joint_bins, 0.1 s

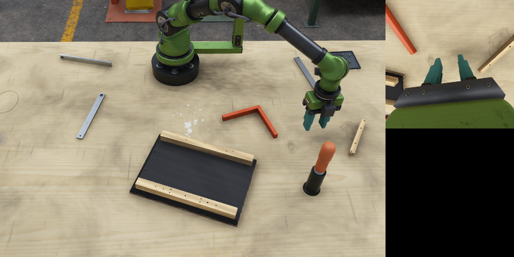R joints -41 48 22 72 -40 75 32, 318 424 69, 1 -1 -100, -20 98 -1, 39. Camera 1101 52 983, -64 1 -77, 1 100 0

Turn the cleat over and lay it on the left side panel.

126 129 128 126 129 128 132 107
